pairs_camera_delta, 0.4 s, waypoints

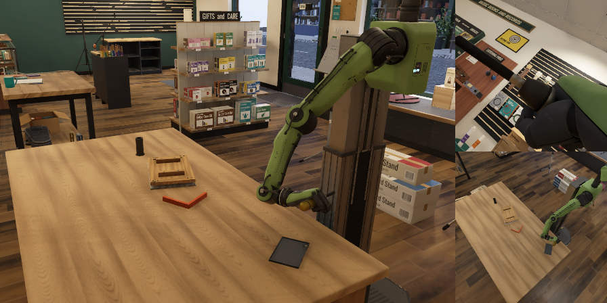R 325 205 1265, 63 69 -36, 50 -71 -49, 0, tips 35 65 102, 20 39 66, 5 38 66, -10 36 60. Base. Camera 750, 1 -94 -34

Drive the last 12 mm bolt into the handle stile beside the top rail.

position x=-16 y=-8 z=-28 rotation rx=-23.6 ry=-4.9 rz=+14.6 thumb thumb_x=+0 thumb_y=+1 thumb_z=-1 index index_x=+1 index_y=+8 index_z=-9 middle middle_x=+0 middle_y=+8 middle_z=-6 ring ring_x=+0 ring_y=+8 ring_z=-6 | base forward=+0 left=+0 turn_left=+0.0
